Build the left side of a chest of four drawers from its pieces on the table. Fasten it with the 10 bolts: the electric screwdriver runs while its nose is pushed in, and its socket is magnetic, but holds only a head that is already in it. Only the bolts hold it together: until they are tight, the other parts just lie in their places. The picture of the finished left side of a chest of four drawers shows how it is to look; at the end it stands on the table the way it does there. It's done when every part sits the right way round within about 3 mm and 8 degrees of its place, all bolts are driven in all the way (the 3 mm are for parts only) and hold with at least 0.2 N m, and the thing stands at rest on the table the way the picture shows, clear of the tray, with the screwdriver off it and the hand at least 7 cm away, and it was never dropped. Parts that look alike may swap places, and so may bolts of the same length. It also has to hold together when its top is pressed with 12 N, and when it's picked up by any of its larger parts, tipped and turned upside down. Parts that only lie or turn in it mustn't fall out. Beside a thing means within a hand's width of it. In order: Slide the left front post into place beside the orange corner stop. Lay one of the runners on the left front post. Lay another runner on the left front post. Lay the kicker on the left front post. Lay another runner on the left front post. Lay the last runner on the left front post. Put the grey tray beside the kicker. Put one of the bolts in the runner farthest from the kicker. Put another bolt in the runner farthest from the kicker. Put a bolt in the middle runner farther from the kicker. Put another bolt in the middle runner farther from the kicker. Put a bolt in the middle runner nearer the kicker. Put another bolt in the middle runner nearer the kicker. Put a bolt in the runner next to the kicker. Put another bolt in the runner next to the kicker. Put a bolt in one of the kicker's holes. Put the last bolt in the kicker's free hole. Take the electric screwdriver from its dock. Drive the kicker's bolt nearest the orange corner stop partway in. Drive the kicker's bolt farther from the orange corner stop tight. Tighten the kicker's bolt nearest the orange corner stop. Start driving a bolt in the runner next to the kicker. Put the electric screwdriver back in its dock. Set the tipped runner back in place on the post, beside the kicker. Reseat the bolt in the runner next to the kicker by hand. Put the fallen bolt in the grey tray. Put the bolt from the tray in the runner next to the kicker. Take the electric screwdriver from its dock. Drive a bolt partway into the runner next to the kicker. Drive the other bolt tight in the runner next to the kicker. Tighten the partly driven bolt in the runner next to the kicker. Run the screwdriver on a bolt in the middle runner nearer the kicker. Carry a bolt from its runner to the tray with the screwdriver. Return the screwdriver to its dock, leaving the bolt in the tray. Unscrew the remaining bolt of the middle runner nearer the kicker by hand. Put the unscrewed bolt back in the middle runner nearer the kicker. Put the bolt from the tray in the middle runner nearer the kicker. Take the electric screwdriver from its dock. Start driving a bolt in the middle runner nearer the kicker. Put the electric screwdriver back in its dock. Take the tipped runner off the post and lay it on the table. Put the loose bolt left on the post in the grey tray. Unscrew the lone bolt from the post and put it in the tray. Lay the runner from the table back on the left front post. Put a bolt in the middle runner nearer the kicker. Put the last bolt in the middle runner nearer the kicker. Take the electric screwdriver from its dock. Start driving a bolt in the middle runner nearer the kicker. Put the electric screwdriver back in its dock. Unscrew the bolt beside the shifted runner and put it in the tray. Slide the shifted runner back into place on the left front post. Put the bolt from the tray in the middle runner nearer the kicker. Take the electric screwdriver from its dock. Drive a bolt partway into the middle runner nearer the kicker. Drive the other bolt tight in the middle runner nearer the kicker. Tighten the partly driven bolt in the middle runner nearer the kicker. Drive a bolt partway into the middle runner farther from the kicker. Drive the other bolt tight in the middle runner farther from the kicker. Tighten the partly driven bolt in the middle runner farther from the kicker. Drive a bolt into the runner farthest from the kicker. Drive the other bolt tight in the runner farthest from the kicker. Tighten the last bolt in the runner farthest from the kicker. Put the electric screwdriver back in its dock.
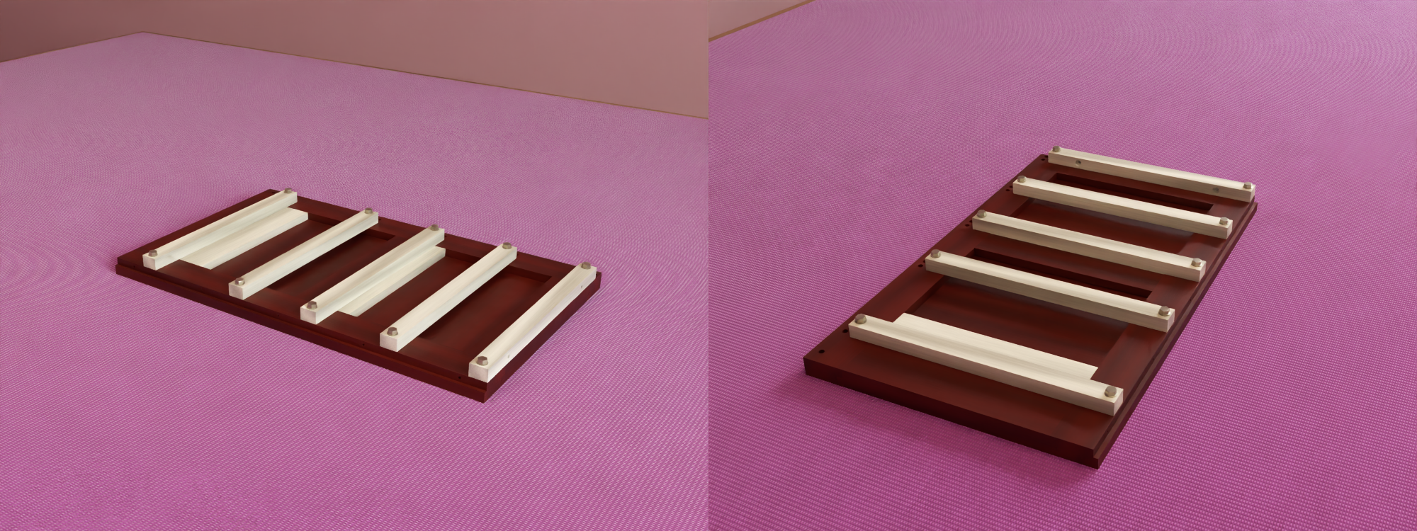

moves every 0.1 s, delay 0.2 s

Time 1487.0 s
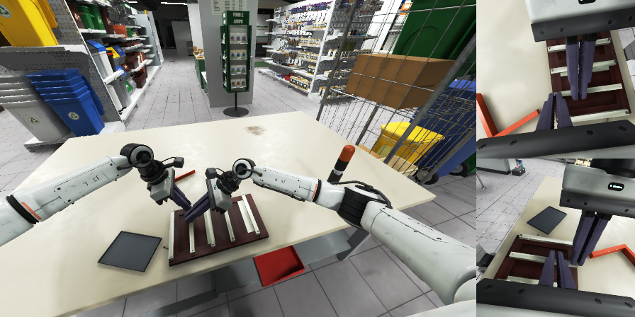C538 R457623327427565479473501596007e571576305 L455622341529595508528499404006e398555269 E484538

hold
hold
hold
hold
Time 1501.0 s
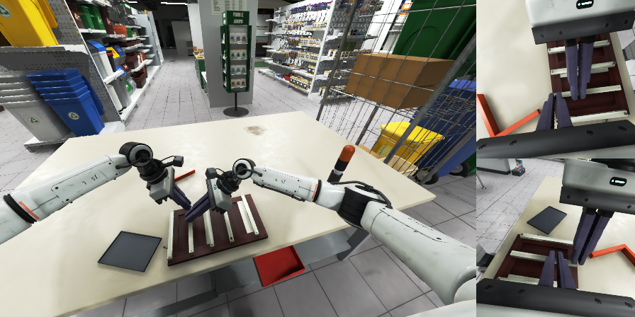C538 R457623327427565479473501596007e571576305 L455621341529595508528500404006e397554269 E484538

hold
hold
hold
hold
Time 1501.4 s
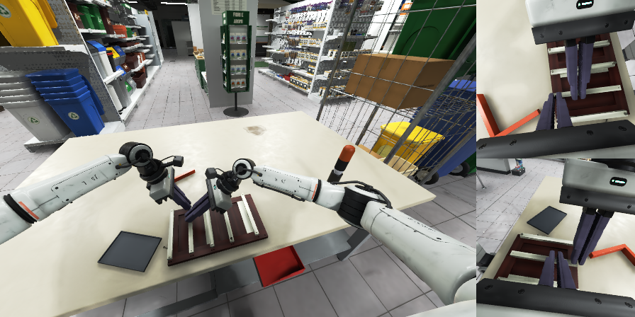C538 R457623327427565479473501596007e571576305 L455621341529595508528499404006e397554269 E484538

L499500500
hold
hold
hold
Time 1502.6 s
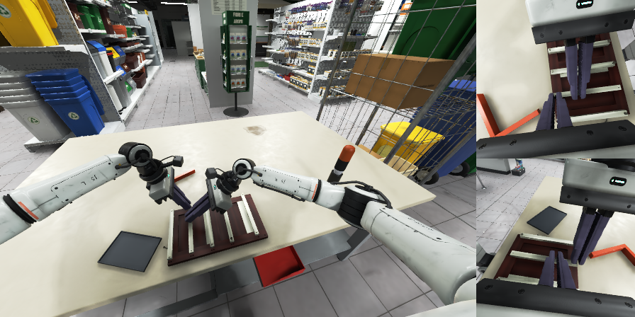C538 R457623327427565479473501596007e571576305 L455621341529595508528499404006e397554269 E484538

hold
hold
hold
hold
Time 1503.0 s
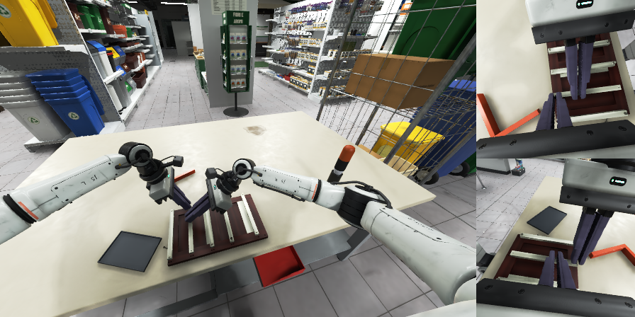C538 R457623327427565479473501596007e571576305 L455621341529595508528500404006e397554269 E484538

hold
hold
hold
hold
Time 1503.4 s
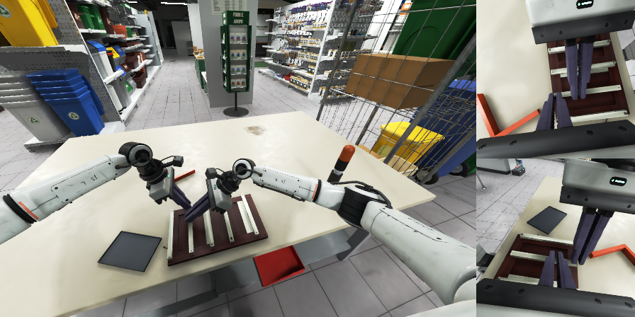C538 R457623327427565479473501596007e571576305 L455621341529595508528500404006e397554269 E484538

hold
hold
hold
hold
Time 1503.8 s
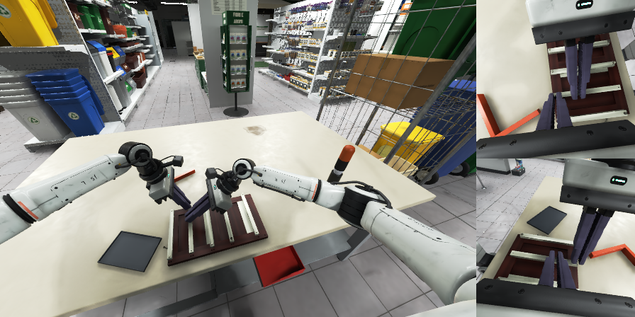C538 R457623327427565479473501596007e571576305 L455621341529595508528500404006e397554269 E484538

hold
hold
hold
hold
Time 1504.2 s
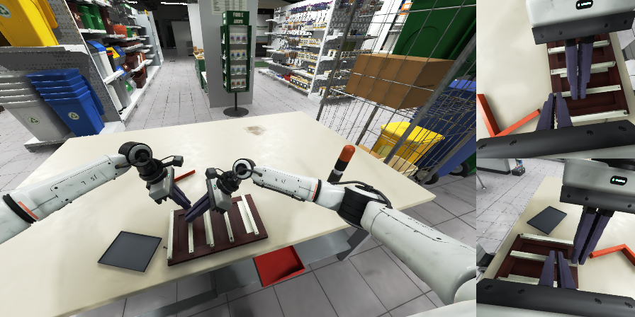C538 R457623327427565479473501596007e571576305 L455621341529595508528500404006e397554269 E484538

hold
hold
hold
hold
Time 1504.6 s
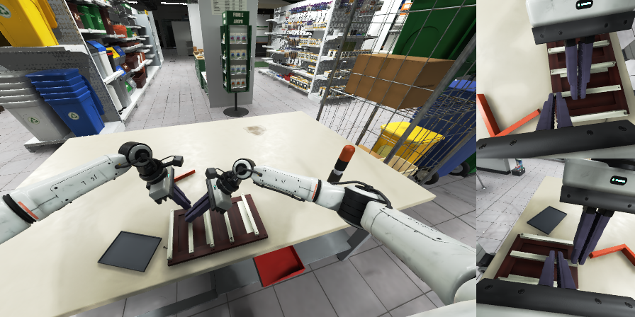C538 R457623327427565479473501596007e571576305 L455621341529595508528500404006e397554269 E484538

hold
hold
hold
hold
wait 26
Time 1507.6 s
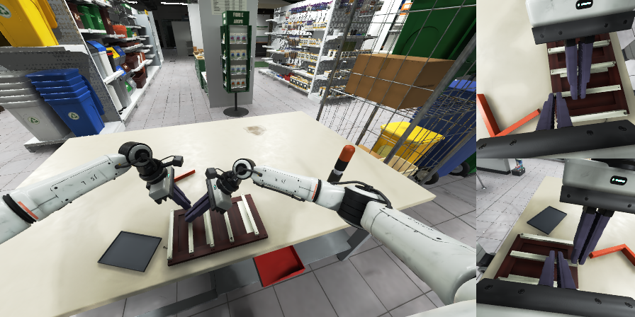C538 R457623327427565479473501596007e571576305 L455621341529595508528499404006e397554269 E484538

hold
hold
hold
hold
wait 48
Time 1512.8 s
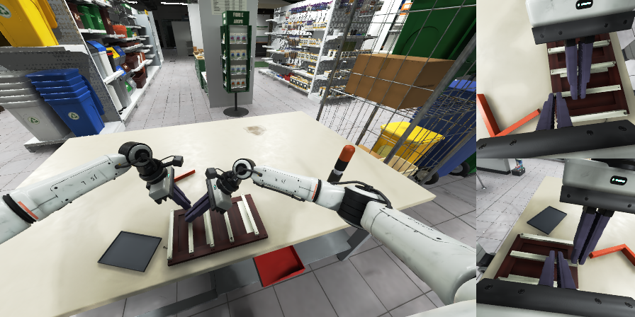C538 R457623327427565479473501596007e571576305 L455621341529595508528499404006e397554269 E484538

hold
hold
hold
hold
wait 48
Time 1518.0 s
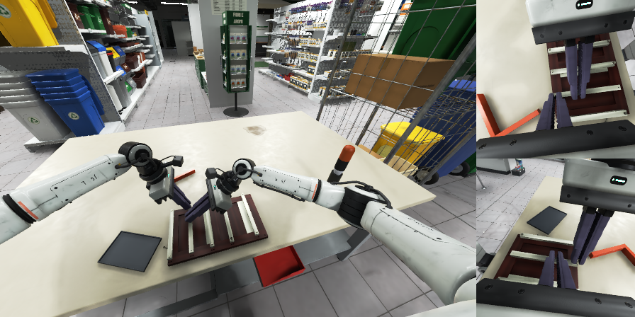C538 R457623327427565479473501596007e571576305 L455621341529595508528499404006e397554269 E484538

hold
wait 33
L500501500500503500500
L500500500500510500500
L500500501499515500500
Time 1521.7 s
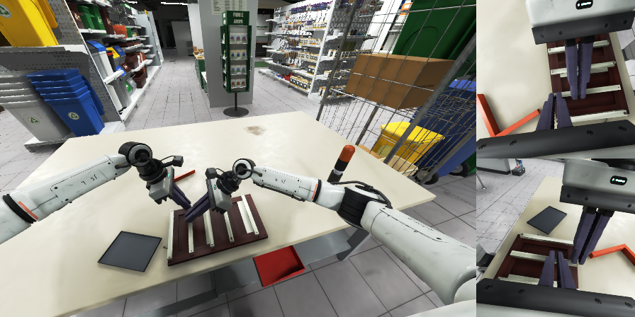C538 R457623327427565479473501596007e571576305 L455621341529595508528499404006e397554269 E484538

L500500501500516500500
L500500501500512500500
hold
L500499501500498501500
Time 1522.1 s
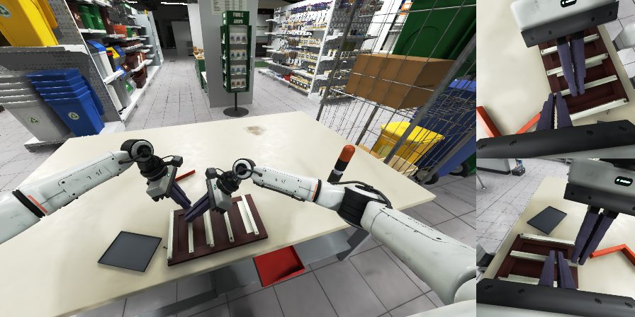C538 R457623327427565479473501596007e571576305 L455621341530595502509499400006e400554271 E484538

L500500500500490501500
L500500500500485500500
L499500500500484499500
L500500500500484499500
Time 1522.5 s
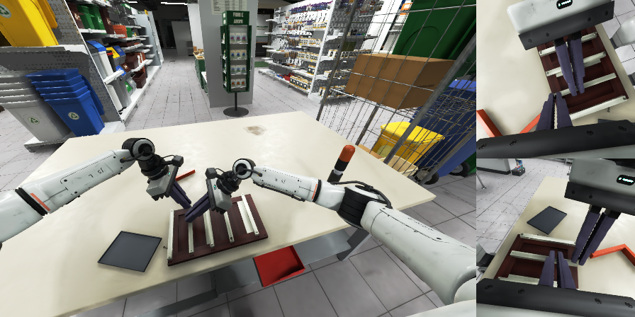C538 R457623327427565479473501596007e571576305 L455620341529596503511499401006e400554272 E484538

L500500500500484500500
L500500500500484500500
L499500501500484500500
L500500501500488500500
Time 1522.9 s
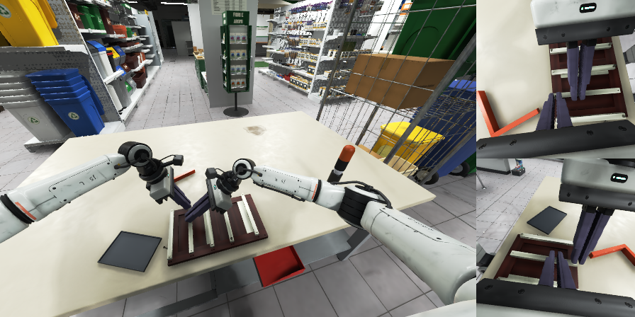C538 R457623327427565479473501596007e571576305 L455620341528595510535499406006e396554269 E484538

L500500500
L499500500500502500500
L499500501500510500500
L500500501500515500500
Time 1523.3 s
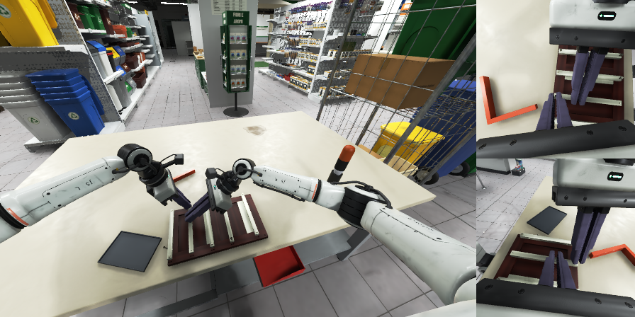C538 R457623327427565479473501596007e571576305 L454620342526595514550500413006e395554267 E484538

L501500500500516500500
L500500500500516500500
L500500501499516500500
L500500501500516500500
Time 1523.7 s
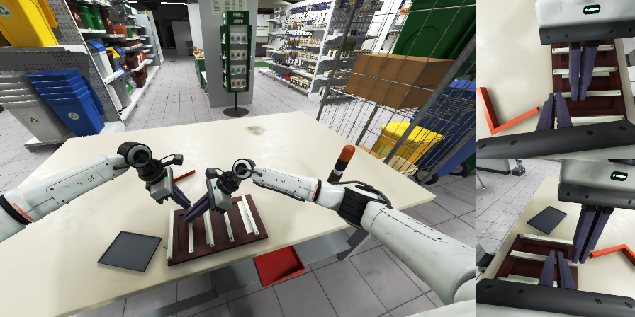C538 R457623327427565479473501596007e571576305 L455620341528595510533500406006e396554269 E484538

L500500500500516500500
hold
L500499500500496500500
L500500500500486500500
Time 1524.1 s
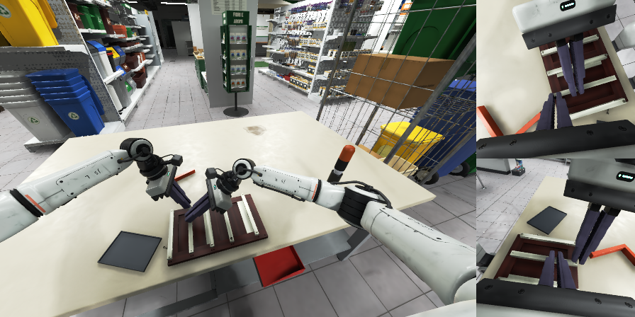C538 R457623327427565479473501596007e571576305 L455620341530595502509499400006e400554271 E484538

L500500500500484500500
L500500500500488500500
L500500501500494500500
hold
